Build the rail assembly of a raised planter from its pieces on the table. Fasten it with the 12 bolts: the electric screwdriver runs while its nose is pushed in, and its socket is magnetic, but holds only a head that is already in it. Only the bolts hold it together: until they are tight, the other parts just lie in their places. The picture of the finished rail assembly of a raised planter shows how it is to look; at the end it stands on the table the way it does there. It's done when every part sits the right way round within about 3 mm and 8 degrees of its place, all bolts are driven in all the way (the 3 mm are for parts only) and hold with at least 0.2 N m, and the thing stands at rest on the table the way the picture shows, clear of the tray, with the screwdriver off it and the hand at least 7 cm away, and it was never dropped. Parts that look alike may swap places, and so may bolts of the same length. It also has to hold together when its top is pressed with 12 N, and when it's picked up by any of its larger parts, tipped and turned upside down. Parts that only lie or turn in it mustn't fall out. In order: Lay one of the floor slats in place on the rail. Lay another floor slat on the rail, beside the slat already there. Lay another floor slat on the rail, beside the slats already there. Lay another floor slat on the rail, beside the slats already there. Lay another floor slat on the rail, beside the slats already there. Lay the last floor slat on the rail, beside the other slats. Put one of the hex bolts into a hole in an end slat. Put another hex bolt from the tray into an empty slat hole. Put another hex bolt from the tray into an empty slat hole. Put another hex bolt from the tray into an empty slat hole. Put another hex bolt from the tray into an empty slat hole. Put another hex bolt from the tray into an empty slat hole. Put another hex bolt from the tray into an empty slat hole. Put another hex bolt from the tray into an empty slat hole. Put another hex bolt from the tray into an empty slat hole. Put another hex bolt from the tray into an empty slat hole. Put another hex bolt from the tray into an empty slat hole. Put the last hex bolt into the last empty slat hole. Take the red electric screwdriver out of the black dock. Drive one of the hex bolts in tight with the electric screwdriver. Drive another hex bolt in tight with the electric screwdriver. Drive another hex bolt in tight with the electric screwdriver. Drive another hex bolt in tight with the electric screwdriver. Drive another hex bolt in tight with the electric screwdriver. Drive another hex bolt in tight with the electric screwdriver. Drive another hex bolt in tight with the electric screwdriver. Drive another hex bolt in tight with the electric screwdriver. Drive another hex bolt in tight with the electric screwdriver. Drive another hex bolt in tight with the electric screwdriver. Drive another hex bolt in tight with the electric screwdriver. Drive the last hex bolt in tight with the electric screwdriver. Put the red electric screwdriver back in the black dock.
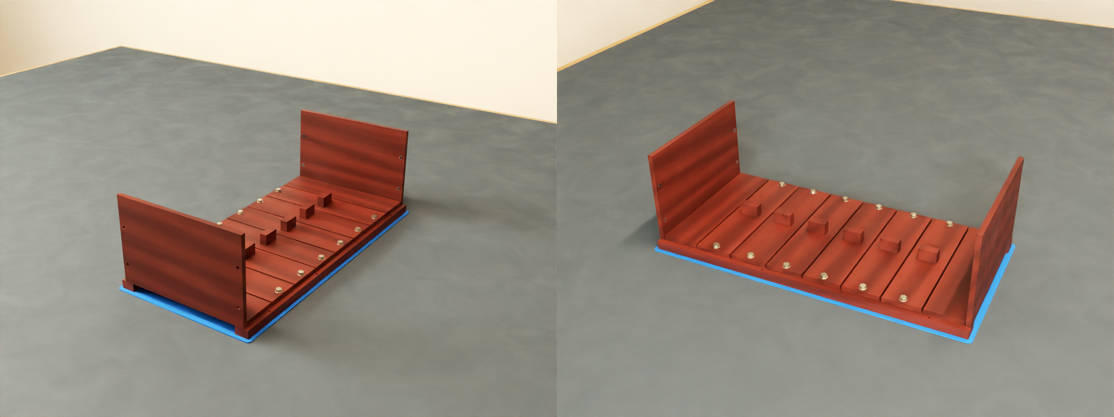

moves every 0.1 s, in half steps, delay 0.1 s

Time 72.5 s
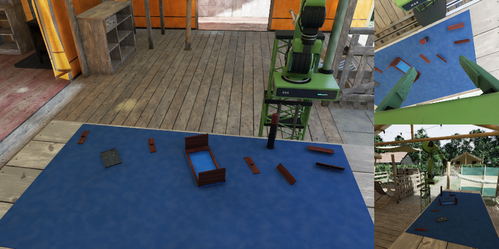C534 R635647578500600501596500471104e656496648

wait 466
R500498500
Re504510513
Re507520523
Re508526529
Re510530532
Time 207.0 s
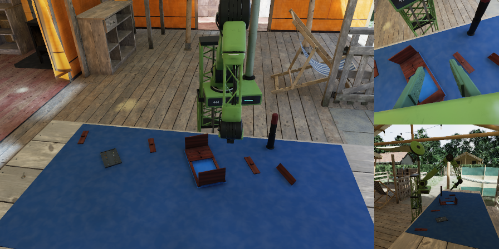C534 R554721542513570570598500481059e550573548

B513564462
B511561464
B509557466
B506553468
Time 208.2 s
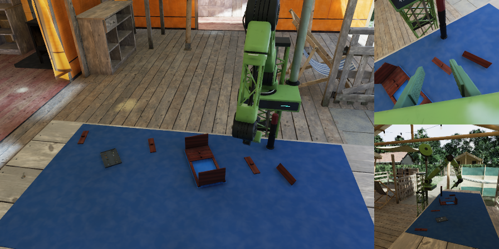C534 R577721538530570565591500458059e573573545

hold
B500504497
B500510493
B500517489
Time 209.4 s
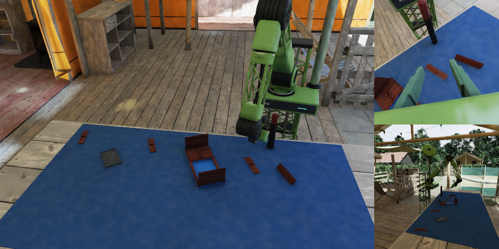C534 R589721541540570559583500444059e588573549

B488562460
B484565458
B481567456
B479568455
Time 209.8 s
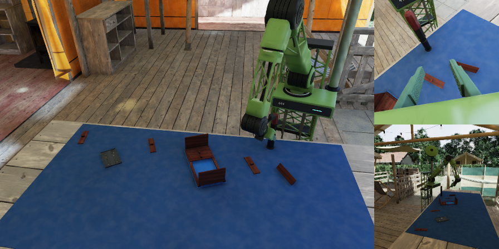C534 R600721545547570554575500434059e601573554

B477568455
B475568455
B472566456
B470564456
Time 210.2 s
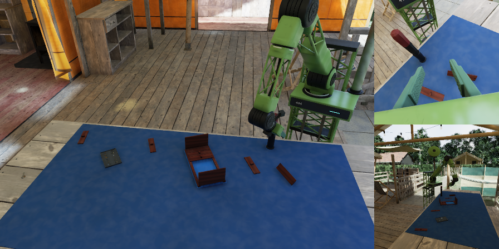C534 R617721553555570546564500423059e617573561

B469562457
B468558459
B468554461
B469549463
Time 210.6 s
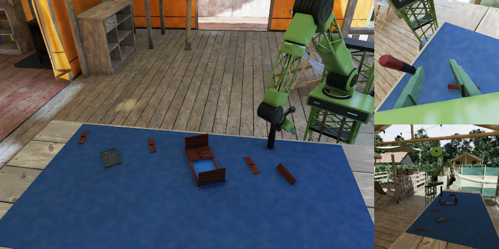C534 R631721560559570540555500417059e634573569

B470545466
B471540469
B473535472
B476530475
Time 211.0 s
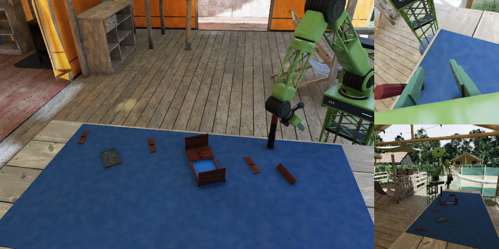C534 R644721568563570534547500412059e647573576

B479525479
B483520483
B487515487
B491510491
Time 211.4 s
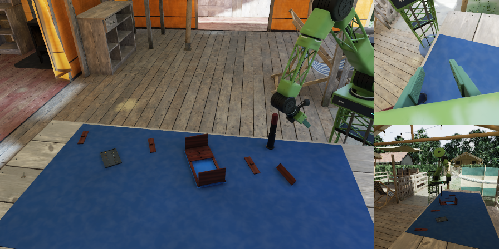C534 R653721573565570529541500409059e655573581

B496505496
hold
hold
hold
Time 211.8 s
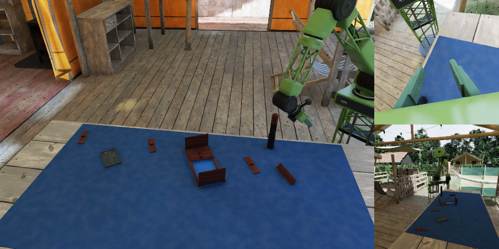C534 R654721574565570529540500408059e656573581

hold
hold
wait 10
R500498500
R498492500500494502500
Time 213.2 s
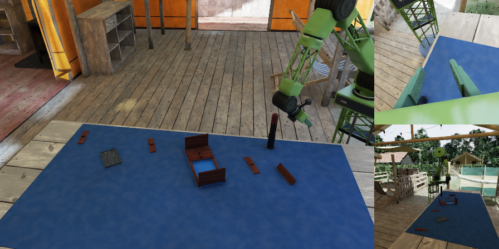C534 R654721574565570529541501409059e656573581

R494486497497488506500
R486488486494478511500
R473494476490468515500
R464508467487458518500
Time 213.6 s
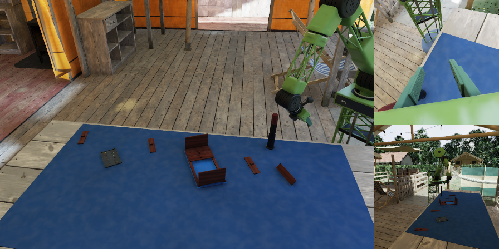C534 R650719571555576535554500416059e662569579

R459520462483450520500
R455530458481448520500
R454536455479450519500
R454538453477450517500
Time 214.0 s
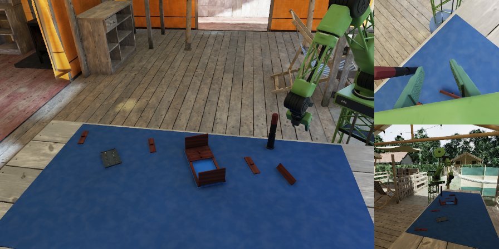C534 R641725562529587540581500442059e667568571

R456542452476448515500
R456548450474450511500
R456552450475450509500
R456554452473452506500
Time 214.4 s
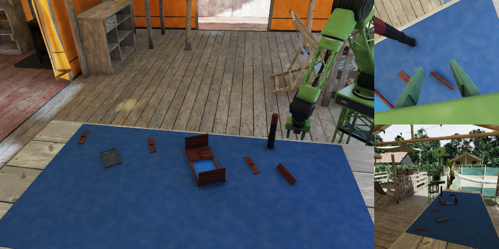C534 R631736550506596529598499481059e667572566

R458558452473452504500
R458566456473454502500
R459574458476456501500
R464576465478460499500
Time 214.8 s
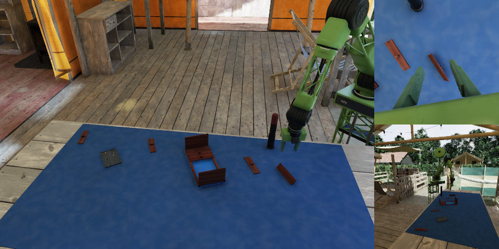C534 R623748542499599513599499511059e660580563

R473576472480466497500
R481568479484476498500
R485554488490484499500
R491538495494490499500
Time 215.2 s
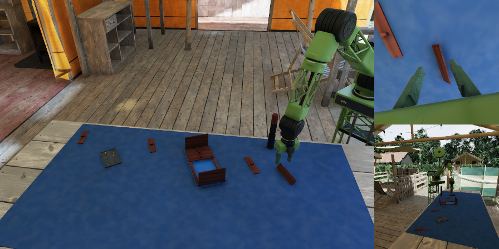C534 R619762537499600503595500531059e651592560

R496526497496494499500
R500514498
hold
hold
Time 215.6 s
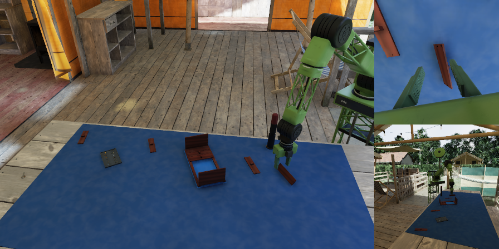C534 R619766537500600501594500533059e649595560

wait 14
R502506500
R502516500
R502524500
R502528500
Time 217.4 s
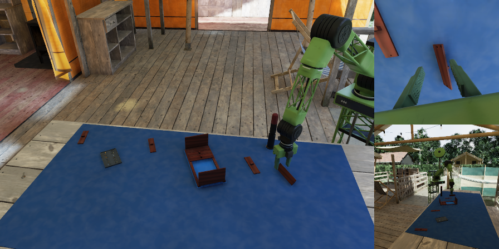C534 R619768537500600501594500533059e648597559

R502528500
R502524500
R502520500
R500516500
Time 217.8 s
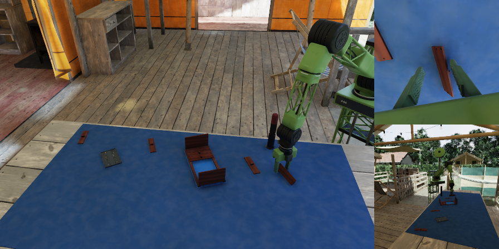C534 R619774537500600501594500533059e646601557

R500512500
R500508500500500500460
R500504500500500500460
R500502500500500500460
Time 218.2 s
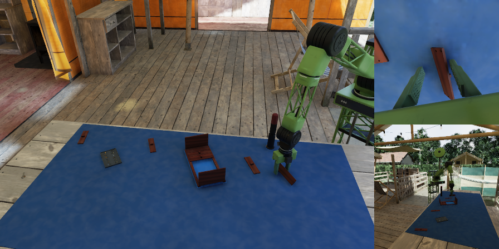C534 R619776537500600501594500533053e645603556

R500500500500500500460
R500500500500500500470
hold
hold
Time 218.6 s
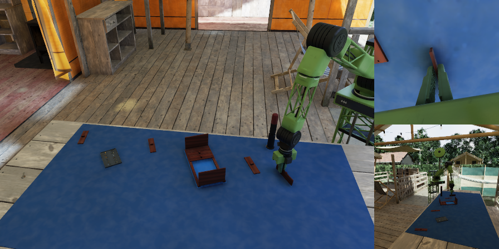C534 R619776537500600501594500533005e645603556

hold
hold
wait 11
R500500500500500500514
hold
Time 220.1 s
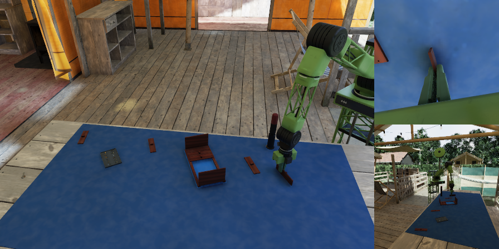C534 R619776537500600501594500533004e645603556

hold
hold
R500494500
R500484500498500500500
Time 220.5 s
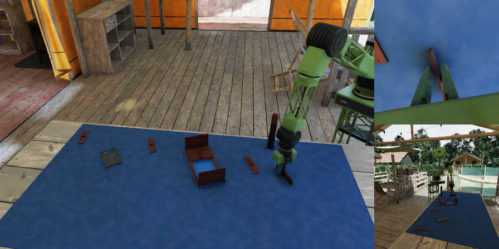C534 R619776537500600501594500533020e645603557

R500474500495504503500
R500470500495514507500
R503472496490526511505
R503480494486538514500
